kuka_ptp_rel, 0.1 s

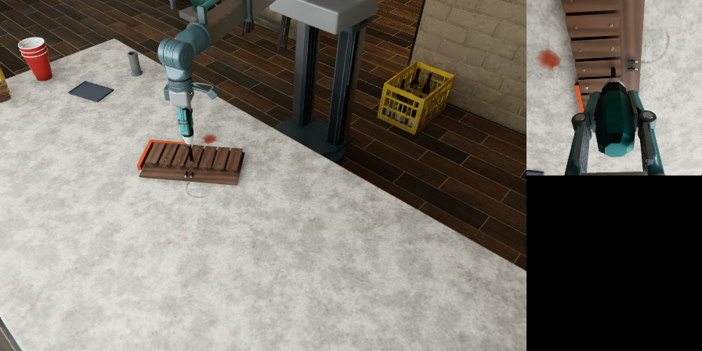R joints -15 88 195 195 1 -87 69, 873 227 166, 2 2 -100, 80 60 2, 33. Torso joints 685. Base. Camera 1465 1122 936, -52 -51 -68, -70 72 0

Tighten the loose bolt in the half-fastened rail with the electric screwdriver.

PTP_REL {A1 -0.01, A2 -0.06, A3 0.0, A4 0.0, A5 0.00, A6 0.06, A7 0.01}
GRIP(15.0)
